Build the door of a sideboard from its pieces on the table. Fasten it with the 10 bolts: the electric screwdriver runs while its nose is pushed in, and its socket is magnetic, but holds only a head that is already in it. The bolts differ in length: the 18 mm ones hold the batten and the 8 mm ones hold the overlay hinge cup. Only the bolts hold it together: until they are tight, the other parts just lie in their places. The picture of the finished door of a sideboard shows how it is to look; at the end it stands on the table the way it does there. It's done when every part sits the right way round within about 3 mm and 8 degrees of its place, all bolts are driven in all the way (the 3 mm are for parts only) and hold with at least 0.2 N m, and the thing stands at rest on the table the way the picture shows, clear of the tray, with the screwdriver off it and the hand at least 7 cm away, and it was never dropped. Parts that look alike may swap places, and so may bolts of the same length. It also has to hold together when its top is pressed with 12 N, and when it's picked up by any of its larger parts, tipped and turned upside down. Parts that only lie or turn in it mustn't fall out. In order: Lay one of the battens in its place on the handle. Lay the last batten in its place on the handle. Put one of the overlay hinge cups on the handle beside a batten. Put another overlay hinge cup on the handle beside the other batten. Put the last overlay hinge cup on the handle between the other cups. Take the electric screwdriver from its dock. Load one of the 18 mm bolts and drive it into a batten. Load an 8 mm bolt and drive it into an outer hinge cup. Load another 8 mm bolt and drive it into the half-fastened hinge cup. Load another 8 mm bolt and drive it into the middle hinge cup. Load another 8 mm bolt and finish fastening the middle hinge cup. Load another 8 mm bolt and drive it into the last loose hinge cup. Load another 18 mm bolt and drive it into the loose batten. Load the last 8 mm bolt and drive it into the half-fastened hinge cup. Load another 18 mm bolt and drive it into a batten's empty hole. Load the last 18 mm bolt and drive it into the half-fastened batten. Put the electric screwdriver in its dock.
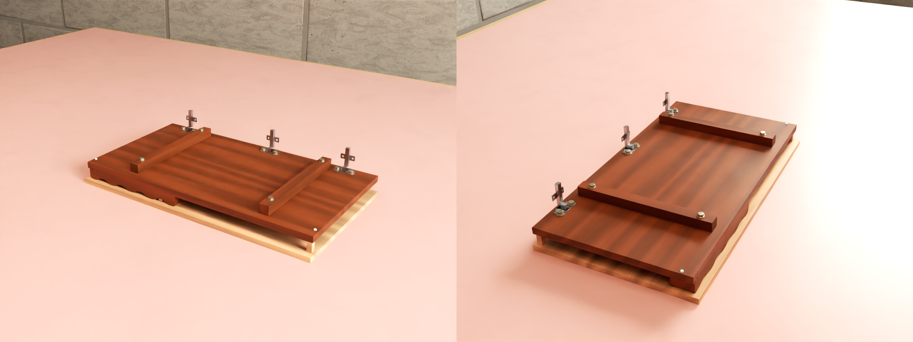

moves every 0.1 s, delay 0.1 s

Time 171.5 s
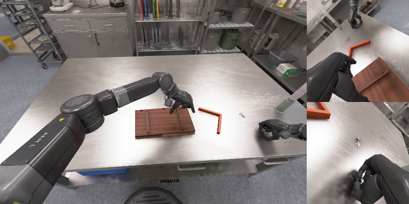C548 R641651334499600501492499600001t518534607i519556608m506543574r490541566l479539559e633557248 L536627352508600501400508496072t515512623i515395624m506456574r490460566l479461559e444576309

Rt500501499i500498499m500500499r500500499l500500499
Rt500503498i500496498m500500497r500500497l500500498
Rl501500497
Ri501496498m500500497r500500497
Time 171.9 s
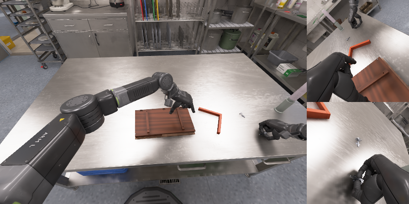C548 R641651334499600501492499600000t517535606i519555608m506543572r490541564l479539558e633557248 L536627352508600501400508496072t515512623i515395624m506456574r490460566l479461559e444576309

Ri501496498m500500497r500500497l501500497
Rm500500497
Rm500500497r500500497
Rt500503499m500500497r500501498l500501499
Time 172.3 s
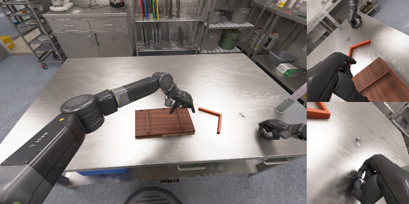C548 R641651334499600501492499600000t517535606i519555608m506544569r490541561l480539555e633557248 L536627352508600501400508496072t515512623i515395624m506456574r490460566l479461559e444576309

Rr500501498
Ri500496498m500501498l500501499
Rr500501499
Rl500501499
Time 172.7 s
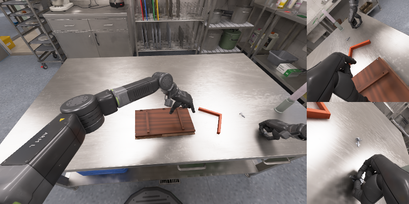C548 R641651334499600501492499600000t517535606i519554608m506544566r490541559l479540554e633557248 L536627352508600501400508496072t515512623i515395624m506456574r490460566l479461559e444576309

hold
hold
Rt501504498
hold
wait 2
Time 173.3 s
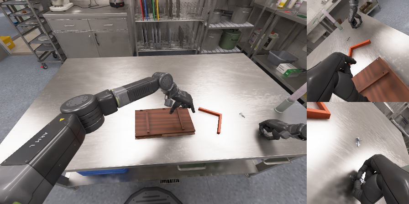C548 R641651334499600501492499600000t517535606i519554608m506544565r490542558l479541553e633557248 L536627352508600501400508496072t515512623i515395624m506456574r490460566l479461559e444576309

hold
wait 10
R499496499 L499498499500499500500t500490502i500505502
R498492500 L498495499500497499500t500484501i500510501
R499486500i501496498 L496491499499494498500t500484499i500512501
